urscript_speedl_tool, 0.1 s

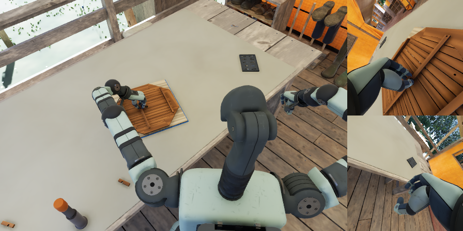R 446 842 687, -1 100 0, -11 0 99, 17, tips 14 19 91, 14 60 91, 6 37 62, -8 34 55. L -200 961 814, 2 100 4, -94 3 -34, 4, tips 12 -29 104, 18 -46 105, 3 -45 105, -10 -40 102. Base. Camera 994, -3 79 62, 100 4 0

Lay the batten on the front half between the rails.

speedl(in_tool([0.000, 0.000, 0.000, 0.00, 0.00, 0.00]), a=5) # right
rq_move(200) # right
set_thumb([0.000, 0.000, 0.000]) # right
set_index([0.000, 0.000, 0.000]) # right
set_middle([0.000, 0.000, 0.000]) # right
set_ring([0.000, 0.000, 0.000]) # right
speedl(in_tool([0.001, 0.001, 0.005, 0.00, 0.00, 0.00]), a=5) # left
rq_move(254) # left
set_thumb([0.000, 0.000, 0.000]) # left
set_index([0.000, 0.000, 0.000]) # left
set_middle([0.000, 0.000, 0.000]) # left
set_ring([0.000, 0.000, 0.000]) # left
set_base([0.000, 0.000, 0.00])
